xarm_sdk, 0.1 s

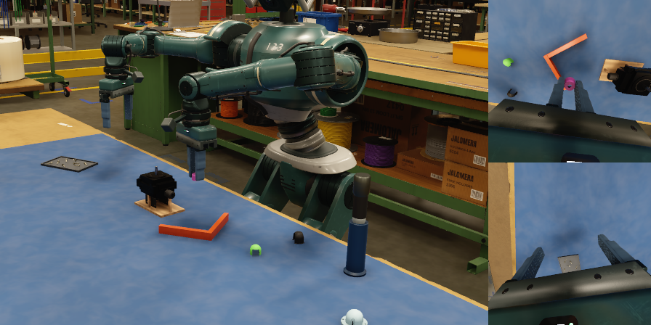R 374 -321 940, 0 0 -100, 87 49 0, 104. L 406 119 900, 0 1 -100, -7 -100 -1, 21. Base. Camera 1232 1306 1377, -60 -74 -30, -78 63 2
right.set_servo_cartesian([374.4, -321.1, 940.0, -179.8, 0.1, 119.3])
right.set_gripper_position(802)
left.set_servo_cartesian([405.5, 118.5, 900.1, -179.3, 0.3, -4.2])
left.set_gripper_position(159)
base.move(0.0, 0.0, 0.0)

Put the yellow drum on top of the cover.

right.set_servo_cartesian([374.4, -321.3, 939.7, -179.8, 0.0, 119.3])
left.set_servo_cartesian([407.7, 59.4, 907.1, -179.8, 0.2, 10.3])
left.set_gripper_position(1)
base.move(0.1, -0.1, 0.0)
